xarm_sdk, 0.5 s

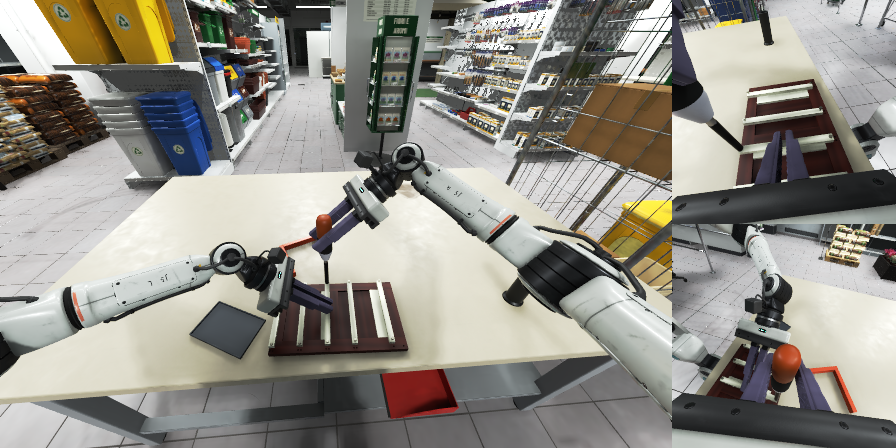R 548 9 189, -13 75 -65, 99 17 0, 35. L 472 -5 38, -3 -74 -67, -100 3 0, 8. Base. Head -4 38. Camera 156 -6 539, 79 -6 -61, -7 -100 0
right.set_servo_cartesian([547.8, 9.0, 188.7, -179.8, -49.5, 99.7])
right.set_gripper_position(235)
left.set_servo_cartesian([471.9, -5.2, 38.2, 179.8, -48.1, -91.7])
left.set_gripper_position(53)
base.move(0.0, 0.0, 0.0)
head.move(-4.1, 37.9)

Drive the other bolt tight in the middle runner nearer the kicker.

right.set_servo_cartesian([548.3, 8.6, 186.2, -180.0, -49.3, 99.8])
right.set_gripper_position(171)
left.set_servo_cartesian([472.2, -5.3, 37.2, 179.7, -48.0, -91.7])
left.set_gripper_position(60)
base.move(0.0, -0.1, 0.0)
